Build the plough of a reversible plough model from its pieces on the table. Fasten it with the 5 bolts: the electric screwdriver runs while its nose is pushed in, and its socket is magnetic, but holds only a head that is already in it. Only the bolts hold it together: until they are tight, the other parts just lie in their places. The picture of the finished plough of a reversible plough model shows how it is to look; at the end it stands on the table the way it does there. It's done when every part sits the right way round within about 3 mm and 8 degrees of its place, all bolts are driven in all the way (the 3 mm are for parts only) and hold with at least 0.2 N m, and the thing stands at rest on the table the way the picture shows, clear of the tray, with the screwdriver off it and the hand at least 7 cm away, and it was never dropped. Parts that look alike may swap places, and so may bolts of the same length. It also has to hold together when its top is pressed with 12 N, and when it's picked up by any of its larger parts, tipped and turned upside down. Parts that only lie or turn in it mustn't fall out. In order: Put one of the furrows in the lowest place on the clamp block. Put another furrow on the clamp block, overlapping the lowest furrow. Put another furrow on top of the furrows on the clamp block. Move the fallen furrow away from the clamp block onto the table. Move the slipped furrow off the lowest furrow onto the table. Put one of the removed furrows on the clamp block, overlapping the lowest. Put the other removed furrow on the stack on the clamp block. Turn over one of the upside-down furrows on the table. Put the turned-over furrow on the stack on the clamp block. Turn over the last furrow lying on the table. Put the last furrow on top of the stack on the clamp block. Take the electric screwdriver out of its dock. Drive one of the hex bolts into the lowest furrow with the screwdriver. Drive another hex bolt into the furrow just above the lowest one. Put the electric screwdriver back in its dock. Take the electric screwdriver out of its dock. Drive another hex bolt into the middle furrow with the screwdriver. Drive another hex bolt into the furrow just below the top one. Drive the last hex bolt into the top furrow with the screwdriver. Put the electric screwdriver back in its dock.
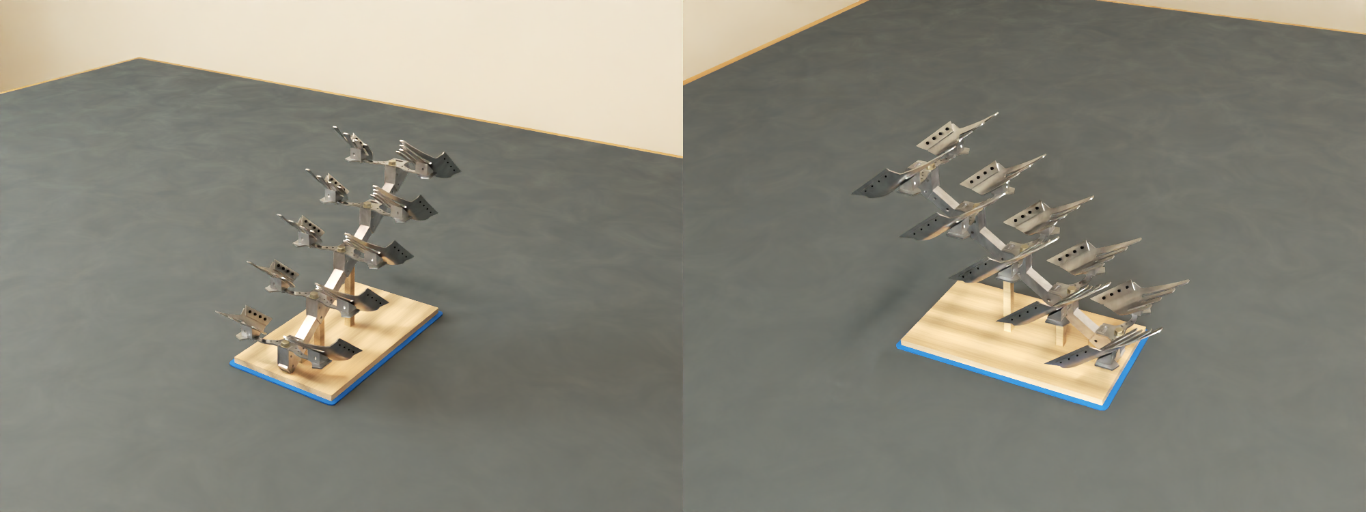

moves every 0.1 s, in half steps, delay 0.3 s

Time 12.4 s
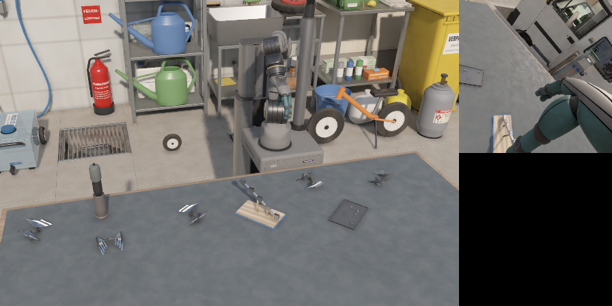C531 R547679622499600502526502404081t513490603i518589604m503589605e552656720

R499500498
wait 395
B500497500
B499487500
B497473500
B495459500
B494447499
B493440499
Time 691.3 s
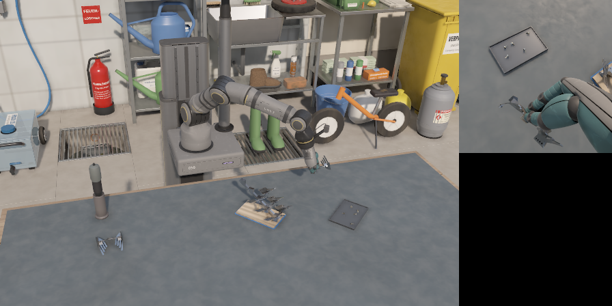C531 R585742633543570557490566426000t514537604i519542605m504543604e496679663

R496516547540508510500
R496528537531506506500
R497540526522504504500
R496552516
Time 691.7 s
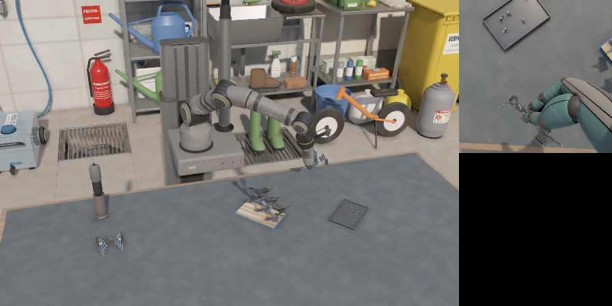C531 R585742642544557570481581445000t514537604i519542605m504543604e498682661

R498560507
R497560503502500501500
R498558501
R498550501
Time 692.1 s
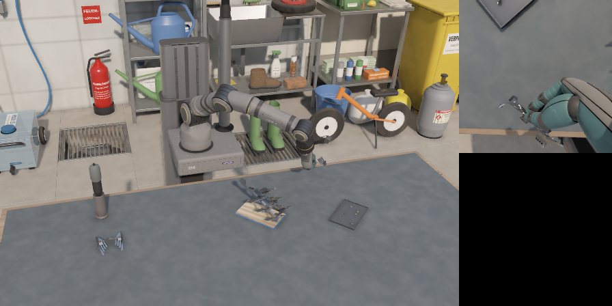C531 R584747647544548576477588458000t514537604i519542605m504543604e498685659

R500544500498500501500
R498536501
R498530501
R498522501498500501500
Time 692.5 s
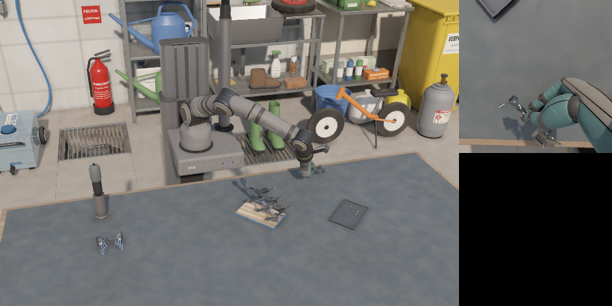C531 R584757648544547577476588459000t514537604i519542605m504543604e500689657

R498516501
Ri498490496
hold
Rt500512495
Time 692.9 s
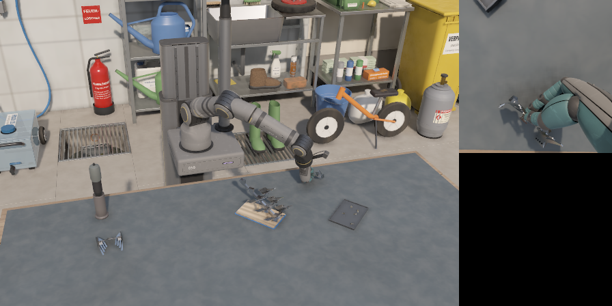C531 R584762648543548576476588458000t514537604i519542605m504543604e500690657

hold
Rt501512495i498491496
hold
Ri499492496
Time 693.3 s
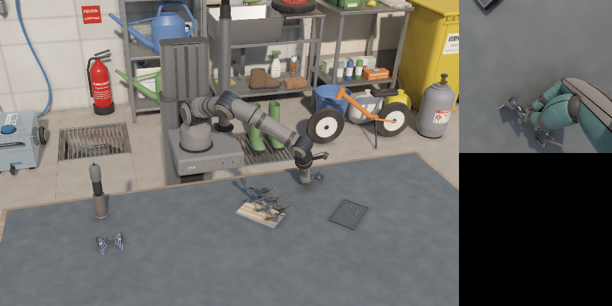C531 R584763648543549576476587458000t513537604i518541605m504543604e501691657

Ri500494498
R499498498498500501500t501508497i500495498m500497498
R500498500496500501500t500502500i499498500m500499500
R502496501491500505500t499498500i499499500m500501500
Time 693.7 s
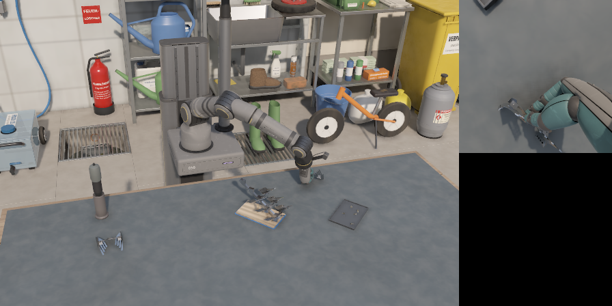C531 R584763648543549576476587458000t513536604i517541605m504542604e501691657

R504494505486500508500t500498500i499500500m500502500
R504492507478500512500t500501500i500499500m500500499
R505490509475500515500t500501500i500499500m500501500
R507492509471500516500t500497500i499503500m500503500
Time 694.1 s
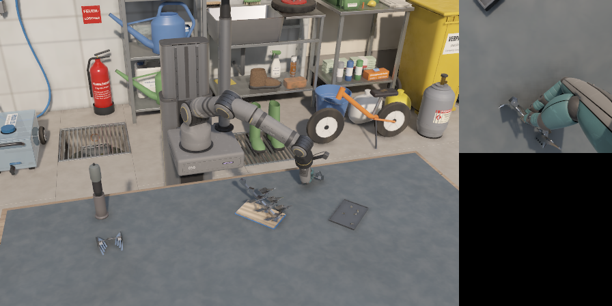C531 R584763648543550575475586456000t513534605i517542605m503543604e501690657

R507492509471500516500t500490499i500514500m500511501
R507492509471500516500t500496499i500511500m500504500
R505492509471500516500t500494500i501510499m500506501e519490530
R502492506473500516500t500498500i501502499
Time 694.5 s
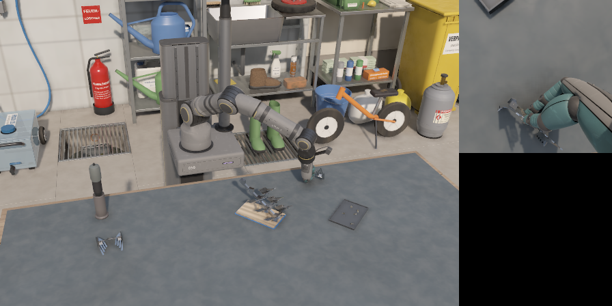C531 R585763649539562568469578446000t513533605i517542605m503545604e504687662

R501494502475500513500t500492500i501505500m500508500
R496494493478500512500t500496500i501502500m500505500
R488496478484500509500t500491500i500508500m500509500
R480496466490500507500t500492500i500508500m500508500
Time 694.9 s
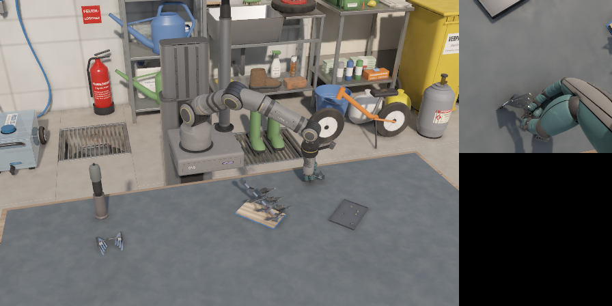C531 R586762650533575557462566435014t513527604i517554605m503553605e507686667

R473496454
R469492448m500502500
R469486448t500499500m500499500
R473478454
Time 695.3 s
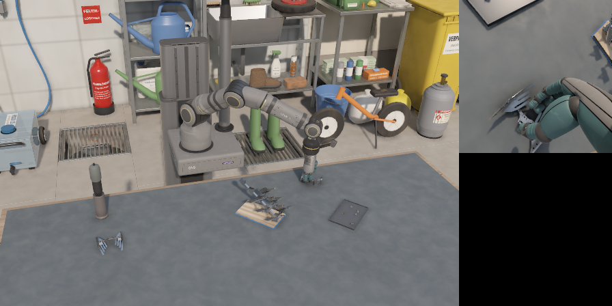C531 R585762647528582549459557429031t513518604i518560605m503562605e509685669

R477466463
R482456472
R486450479
R487452483
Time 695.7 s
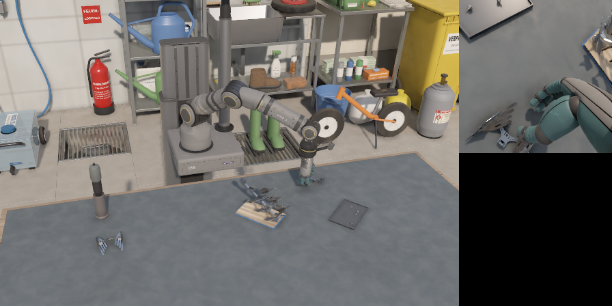C531 R580760639527583549458556428036t513515604i518564605m503564605e506684667

R490460486
R493470490
hold
hold
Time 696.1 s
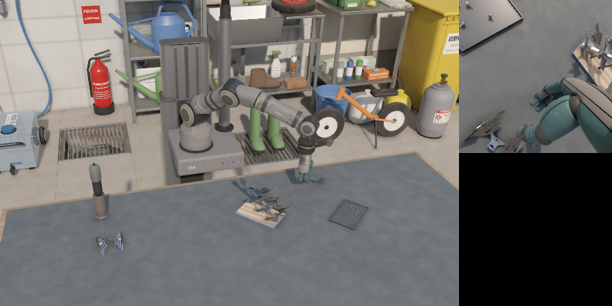C531 R578754635527583549458556428036t513515604i518564605m503563605e504682667

hold
R498498499
hold
hold
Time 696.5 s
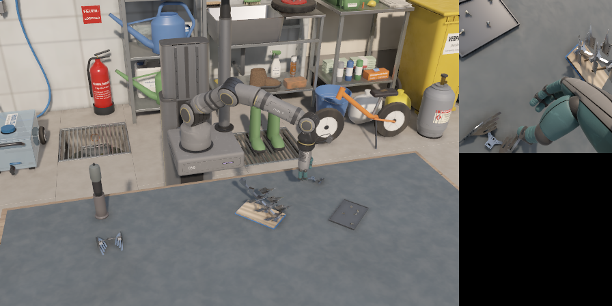C531 R577750634527583549458556428036t513515604i518564605m503563605e504682667

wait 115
R498492499
R495484497
R486474495498504501500
R476468494498508501500
R454470492496518501500
R435474491495526504500
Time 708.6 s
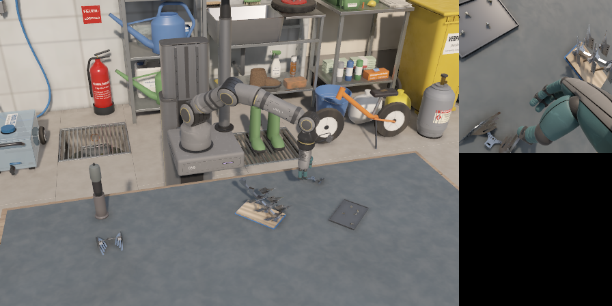C531 R577749634527583549458556428036t513515604i518564605m503563605e504682667

R411486487493536506500
R396498483493542506500
R385506482491546507500
R381508481491548507500
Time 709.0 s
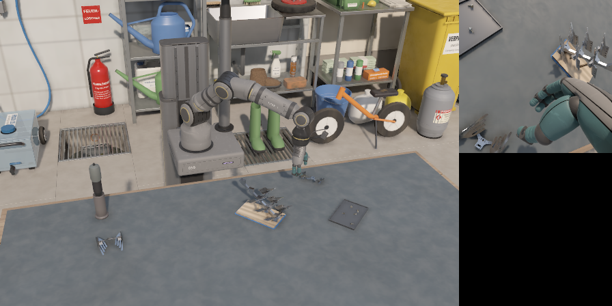C531 R570744632531584544451554431036t513515604i518564605m503563605e499677669

R379508482492548508500
R379510484492548508500
R378510486492548508500
R378512486491548507500
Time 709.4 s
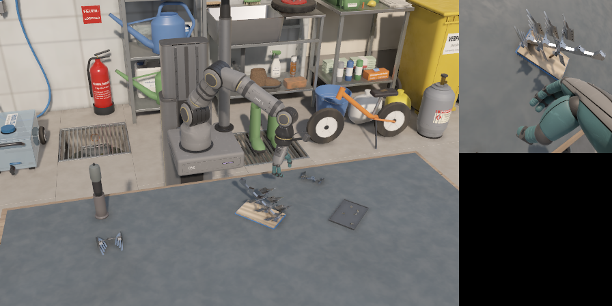C531 R553745629538587531434549443036t513515604i518564605m503563605e490668674

R376514487491548507500
R375516483492550508500t500501500i500499500m500499500
R375516483492550508500t500504500i500497500
R377514482492550508500t501512498i500492499m500496499
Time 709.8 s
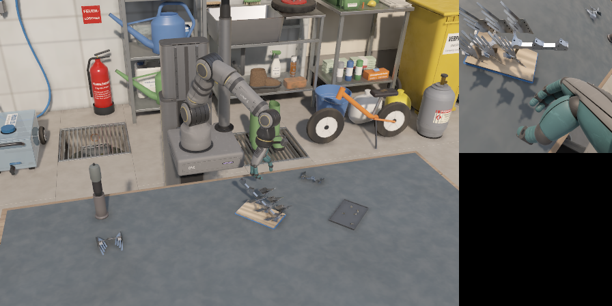C531 R534747626541590516419544461036t513515604i518564605m503563605e483662680

R379512484492548508500t502523494i500486497m500493498
R379510482492548508500t503531488i499480493m500488497
R381512481492548508500t503525489i499483494m500489497
R383512481490548507500t502516492i500487495m501491498
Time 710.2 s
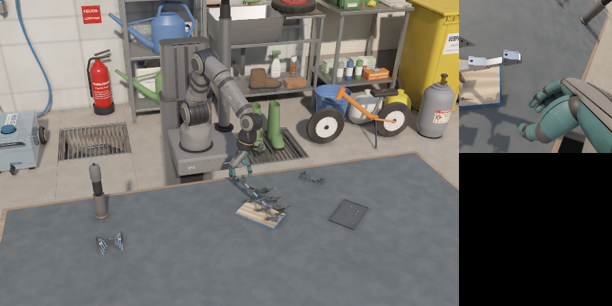C531 R514750623540592501410540482025t513522603i518558605m503561604e478659685

R383512483490548507500t501507498i500491498m500495500
R383510483490548509500t499482508i500507504m500505504
R390510485492546508500i500507503
R403510486493542506500
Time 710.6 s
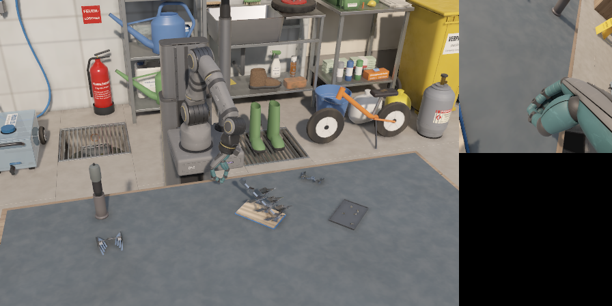C531 R495752620535593486407536505000t514543597i518547602m504548601e474658687

R422508488495532505500
R443506491497524503500
R467504495
R482502497
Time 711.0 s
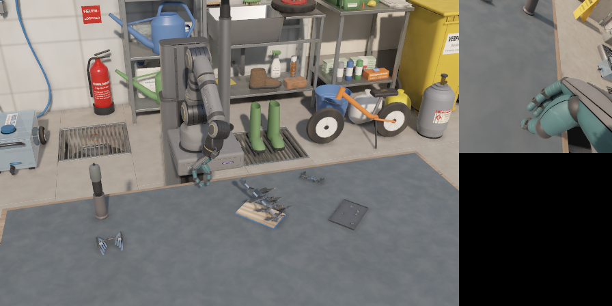C531 R478753617527593475409533526015t513526605i518554605m503554605e472658687

hold
hold
hold
hold
